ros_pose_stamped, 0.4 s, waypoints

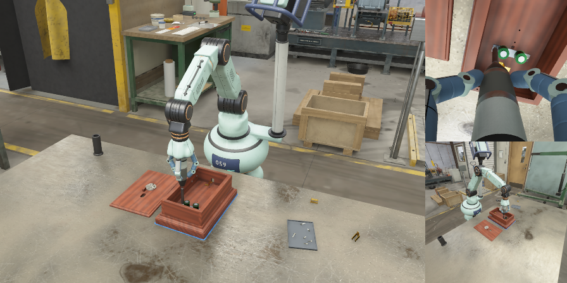R 525 18 177, -2 1 -100, 26 96 1, 29, tips 0 -24 145, 19 14 145, -18 8 143. Base. Camera 1561 565 907, -82 -34 -45, -39 92 2
pose: {position: {x: 0.5252, y: 0.0175, z: 0.1774}, orientation: {x: -0.133, y: -0.991, z: -0.004, w: 0.009}}
gripper: {position: 0.0291}
thumb: {thumb_x: 0.0000, thumb_y: -0.0236, thumb_z: 0.1446}
index: {index_x: 0.0193, index_y: 0.0144, index_z: 0.1451}
middle: {middle_x: -0.0182, middle_y: 0.0080, middle_z: 0.1431}
base: {forward: 0.0000, left: 0.0000, turn_left: 0.000}

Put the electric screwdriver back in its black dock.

pose: {position: {x: 0.5253, y: 0.0175, z: 0.1913}, orientation: {x: -0.135, y: -0.991, z: -0.004, w: 0.009}}
gripper: {position: 0.0139}
thumb: {thumb_x: 0.0000, thumb_y: -0.0071, thumb_z: 0.1367}
index: {index_x: -0.0012, index_y: -0.0012, index_z: 0.1321}
middle: {middle_x: -0.0006, middle_y: -0.0013, middle_z: 0.1322}
base: {forward: 0.0000, left: -0.0001, turn_left: 0.000}
